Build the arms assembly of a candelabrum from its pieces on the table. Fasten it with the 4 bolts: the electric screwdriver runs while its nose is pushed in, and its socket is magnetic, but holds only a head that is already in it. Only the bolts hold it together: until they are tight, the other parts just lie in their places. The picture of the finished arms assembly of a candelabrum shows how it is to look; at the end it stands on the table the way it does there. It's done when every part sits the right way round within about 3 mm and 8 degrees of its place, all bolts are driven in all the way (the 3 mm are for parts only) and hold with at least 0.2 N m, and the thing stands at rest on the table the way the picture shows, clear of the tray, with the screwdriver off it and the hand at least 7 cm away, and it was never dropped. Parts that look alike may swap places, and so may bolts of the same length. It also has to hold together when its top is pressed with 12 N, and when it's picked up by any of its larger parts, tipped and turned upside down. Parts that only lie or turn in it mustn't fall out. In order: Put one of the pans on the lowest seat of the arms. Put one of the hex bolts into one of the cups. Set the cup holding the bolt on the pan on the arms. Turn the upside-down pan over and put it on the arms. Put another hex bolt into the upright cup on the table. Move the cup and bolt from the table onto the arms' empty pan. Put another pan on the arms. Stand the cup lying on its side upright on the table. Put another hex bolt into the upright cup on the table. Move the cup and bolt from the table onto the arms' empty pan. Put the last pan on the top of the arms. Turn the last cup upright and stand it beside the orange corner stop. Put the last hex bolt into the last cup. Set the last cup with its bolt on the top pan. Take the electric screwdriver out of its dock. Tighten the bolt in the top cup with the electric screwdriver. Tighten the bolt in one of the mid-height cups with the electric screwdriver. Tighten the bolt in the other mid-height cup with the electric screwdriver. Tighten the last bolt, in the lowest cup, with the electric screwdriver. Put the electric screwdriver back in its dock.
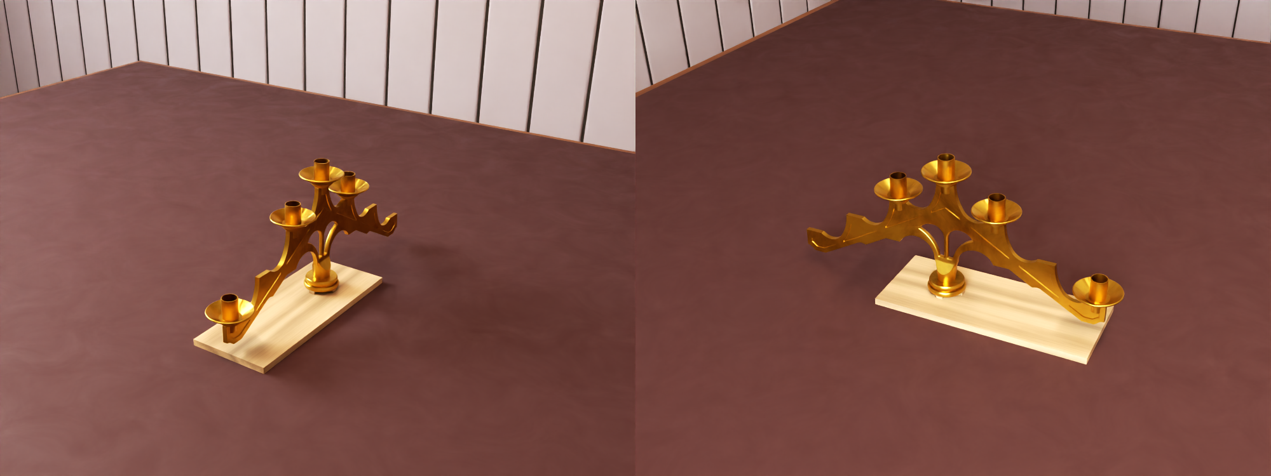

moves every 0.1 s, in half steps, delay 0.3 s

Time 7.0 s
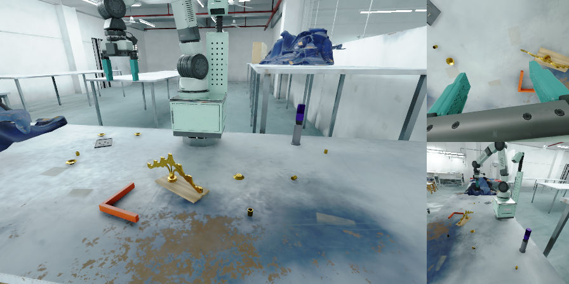C521 R417514450500600500599500484094e465413501

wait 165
R500500500500500500462
R494504499
R485510499
R472518497500498500500
R464528495
R453536495500496500500
R441542493500494500500
R433548491500494500500
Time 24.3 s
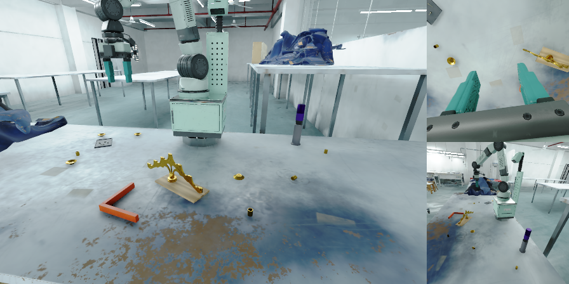C521 R413517450500600500599500485056e461414497

R428552493500494500500
R421562496499492502500
R419570497499490502500
R424570495499490502500
R428572495499490502500
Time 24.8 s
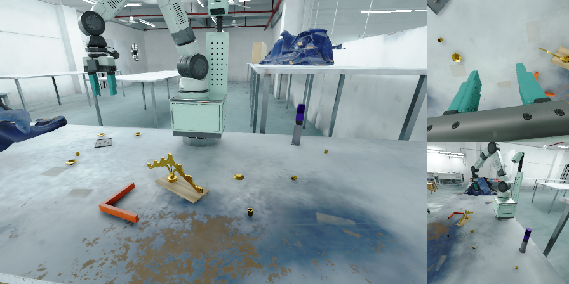C521 R395530448501600500600499490056e444423486

R434570494500490500500
R437572493500490500500
R439574492499490502500
R439578492499490502500
R441574493499492502500
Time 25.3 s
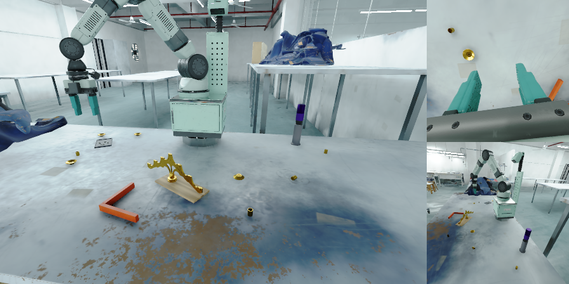C521 R375550446501600500600499500056e424438478

R445572495499494502500
R450566497499494502500
R456556498
R469546495500498500500
R479538496500498500500
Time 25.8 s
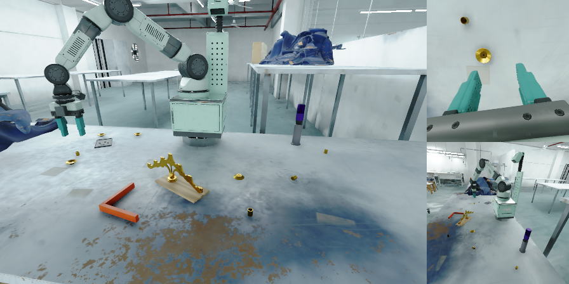C521 R359571445500600500600500508056e409457474

R487530498
R494520499
R499514497
R501508498
R501504498
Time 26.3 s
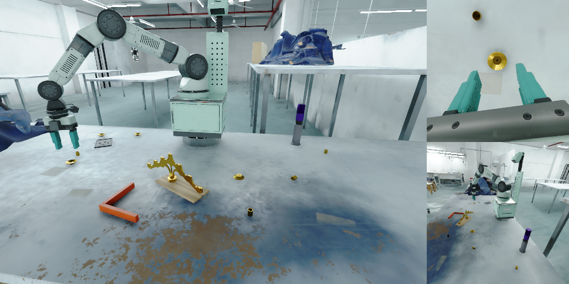C521 R352582444501600500600499510056e404467473

hold
hold
hold
hold
hold
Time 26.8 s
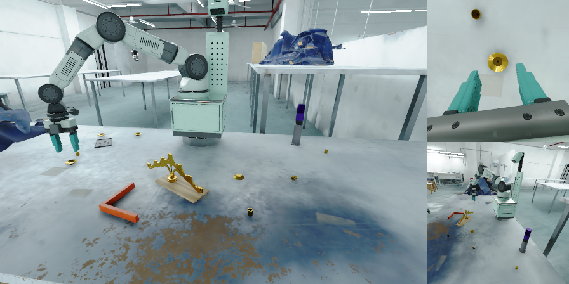C521 R353583444500600500600500510056e403468473

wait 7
R500504500
R501514498
R500526496
R501536494
R501540494
R501540494
R499534497
R500524500
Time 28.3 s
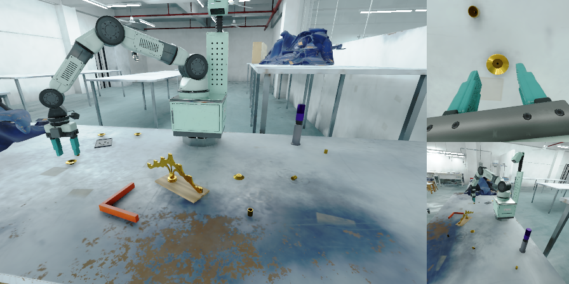C521 R353589443500600500600499510056e402474471

R500514500
R500508500
R500506500
hold
R500500500500500500497
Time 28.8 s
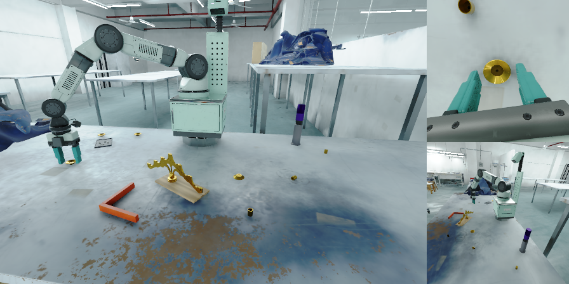C521 R353596442500600500600500510056e401478470

hold
hold
R500500500500500500497
hold
R500500500500500500497
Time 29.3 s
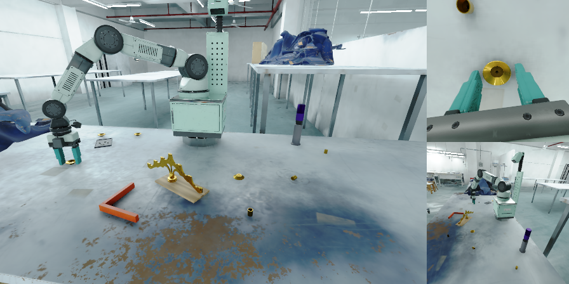C521 R353597442500600500600500510053e401478470

hold
R500500500500500500497
hold
R500500500500500500497
hold
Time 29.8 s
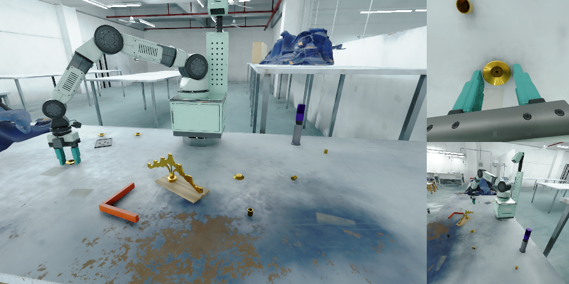C521 R353597442500600500600500510044e401478470

R500500500500500500497
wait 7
Re493500514
hold
hold
hold
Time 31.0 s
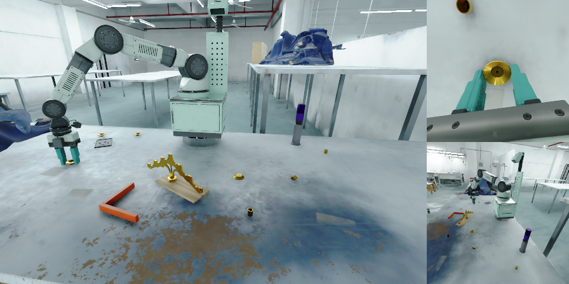C521 R353597442500600500599500510041e400479472

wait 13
R500494500
R501484498
R508474493500498500500
R519472485
R530474475500496500500
